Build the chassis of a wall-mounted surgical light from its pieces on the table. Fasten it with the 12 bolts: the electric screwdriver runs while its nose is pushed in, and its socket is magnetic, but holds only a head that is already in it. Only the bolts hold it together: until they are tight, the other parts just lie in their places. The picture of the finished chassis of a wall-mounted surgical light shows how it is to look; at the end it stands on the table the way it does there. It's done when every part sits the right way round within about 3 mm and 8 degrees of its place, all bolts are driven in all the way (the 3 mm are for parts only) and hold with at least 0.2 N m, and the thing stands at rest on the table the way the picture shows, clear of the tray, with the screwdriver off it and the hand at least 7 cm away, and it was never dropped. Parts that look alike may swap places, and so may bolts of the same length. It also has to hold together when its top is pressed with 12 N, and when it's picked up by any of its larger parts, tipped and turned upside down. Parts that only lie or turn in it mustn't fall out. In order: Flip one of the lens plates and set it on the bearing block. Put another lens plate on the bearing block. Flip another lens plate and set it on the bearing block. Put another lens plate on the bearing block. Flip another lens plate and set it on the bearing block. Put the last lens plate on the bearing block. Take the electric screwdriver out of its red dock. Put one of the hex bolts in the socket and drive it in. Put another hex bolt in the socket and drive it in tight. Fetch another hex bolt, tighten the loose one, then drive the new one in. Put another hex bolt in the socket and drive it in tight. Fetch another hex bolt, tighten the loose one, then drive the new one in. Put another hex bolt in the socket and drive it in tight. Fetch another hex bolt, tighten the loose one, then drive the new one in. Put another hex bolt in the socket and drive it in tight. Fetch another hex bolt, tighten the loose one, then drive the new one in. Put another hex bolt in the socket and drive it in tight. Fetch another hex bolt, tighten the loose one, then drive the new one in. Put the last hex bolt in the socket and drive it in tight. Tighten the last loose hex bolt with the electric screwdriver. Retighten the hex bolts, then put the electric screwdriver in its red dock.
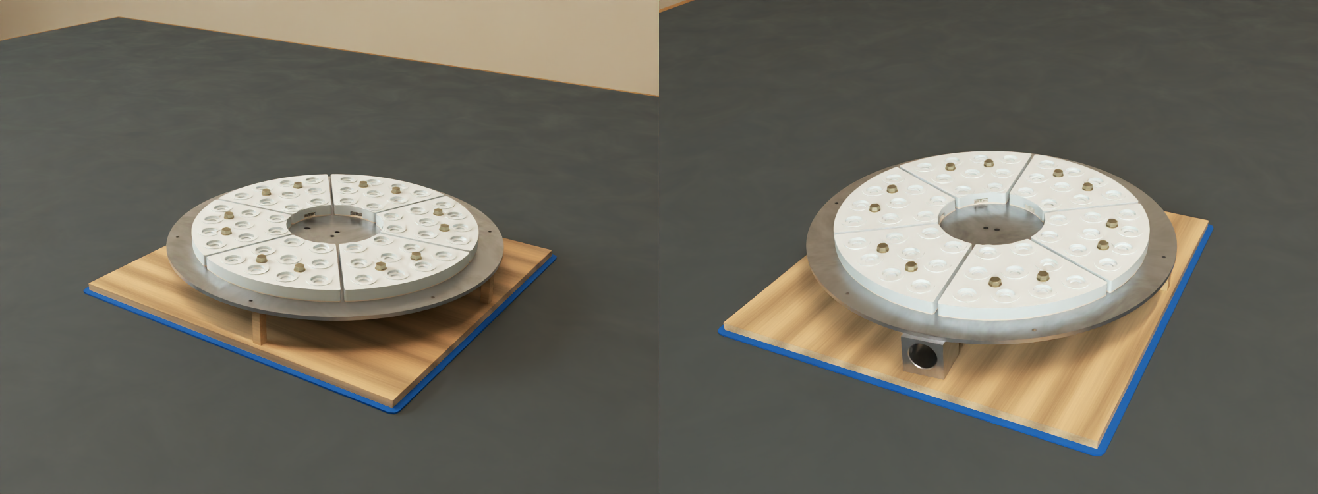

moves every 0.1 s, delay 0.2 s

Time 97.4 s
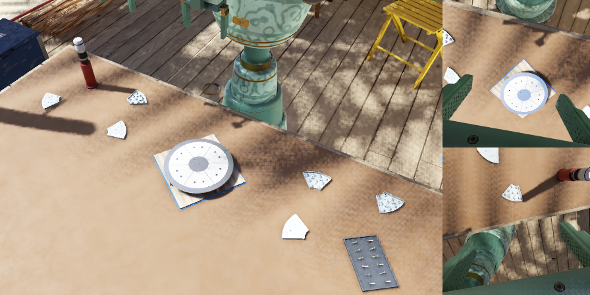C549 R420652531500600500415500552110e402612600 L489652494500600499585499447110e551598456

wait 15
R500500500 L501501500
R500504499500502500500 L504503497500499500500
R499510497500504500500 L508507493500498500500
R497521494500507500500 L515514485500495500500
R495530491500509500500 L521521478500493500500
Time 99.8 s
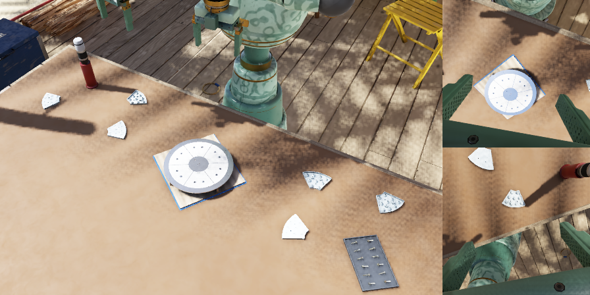C549 R418667526501600501425500566110e403618598 L499663484500600499590499457110e562604452

R492549487499516501500 L531532470500490500500
R492549486499516500500 L532532470499490500500
R492550486499516500500 L532532469499490500500
R493549486499516501500 L532532469500489500500
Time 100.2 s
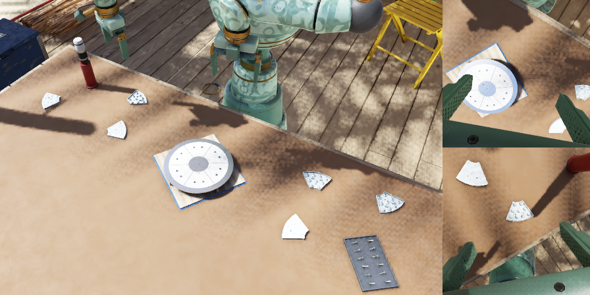C549 R414688521501600500442500581110e405629594 L511676470500600500596500472110e579614451

R494544488500515501500 L532532468500489500500
R494537489500513501500 L532532467500490500500
R495527492499509501500 L531532468499490500500
R497517495499506501500 L530531468499489500500
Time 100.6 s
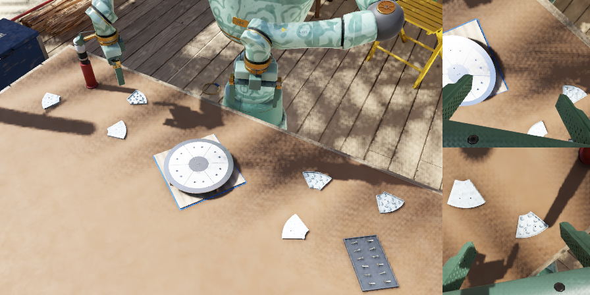C549 R411707515501600501461500592110e410639587 L524690457500600500599500487110e594620453

R499508498 L531531469500489500500
L532531469500490500500
L529529472499491500500
L525525475499491500500
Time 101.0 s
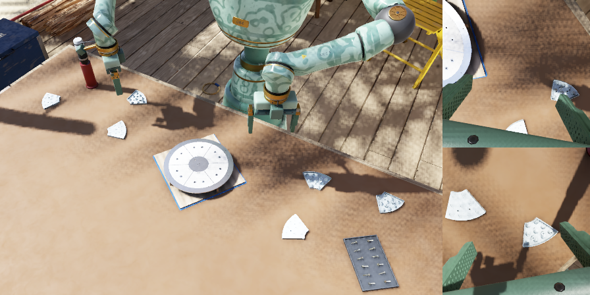C549 R410714513500600500468500595110e413643584 L537704443501600500600499502110e603625456

L518518482499493500500
L512511489
L506505495500498500500
L502502498500499500500
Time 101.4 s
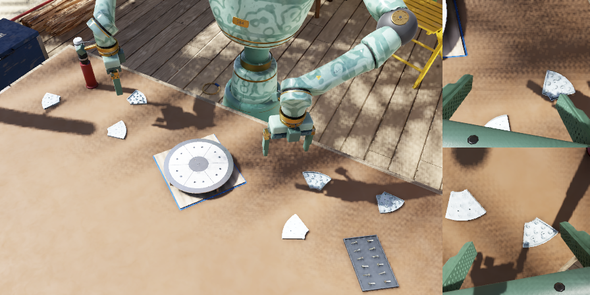C549 R410714513500600500468500595110e413643584 L546713433501600500599499513110e607628459

hold
hold
hold
hold
R500499500
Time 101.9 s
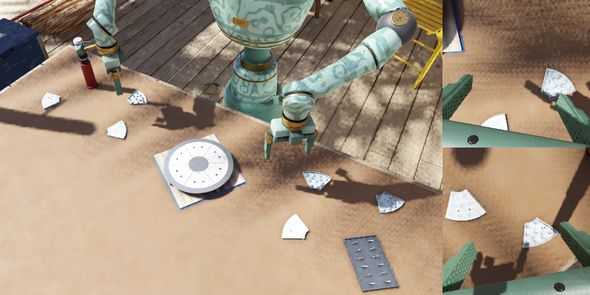C549 R410714513500600500468500595110e413643584 L547714432501600500599499514110e607629459

L500499501
Re501504501
R500499500 L500499500e503504500
L500499500
Re496505502 Le504505499
hold
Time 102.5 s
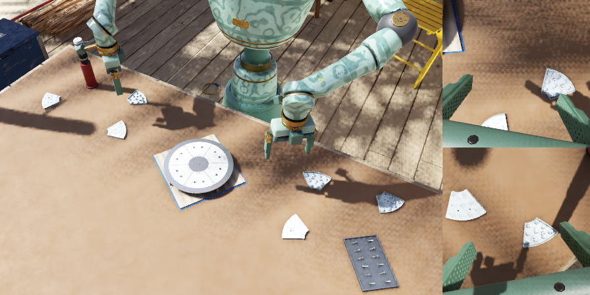C549 R410714513500600500468500595110e413644585 L547714432501600500599499514110e607630459

Re495508502 Le505508498
Re494508502
Re493510502 Le506510497
Re493509502 L500498500e505508497
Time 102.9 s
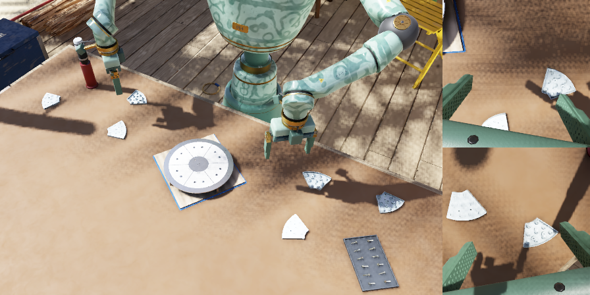C549 R410714513500600500468500595110e411646585 L547714433501600500599499514110e608632458

Re493510501 Le505509497
R500498500e493510501 Le505510497
Re493511501 L500499500e505511497
Re492512501 Le505512496
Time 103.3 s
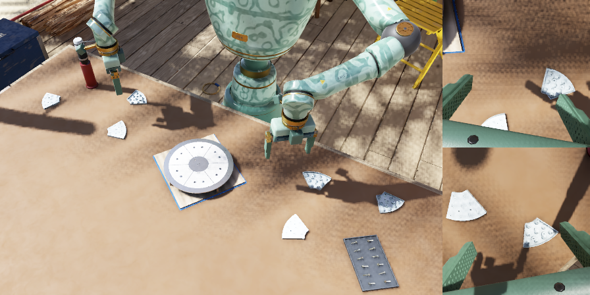C549 R410714513500600500468500595110e408650586 L547714433501600499599499514110e611636457

Re492512501 Le505513496
Re492512500 Le505513496
Re492512500 Le504513496
Re492512499 Le504514496
